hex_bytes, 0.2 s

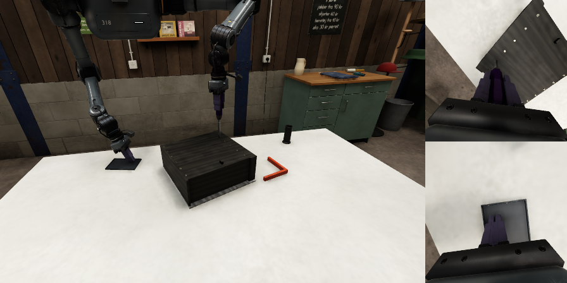R -427 561 894, 34 94 -1, -2 0 -100, 2. L 24 296 910, 0 100 0, -48 0 -88, 27. Base. Camera 581, -1 46 89, 100 2 0

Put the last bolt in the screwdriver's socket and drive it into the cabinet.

8538287447FE8147E5FFF7FE801825800800800FFF800800800
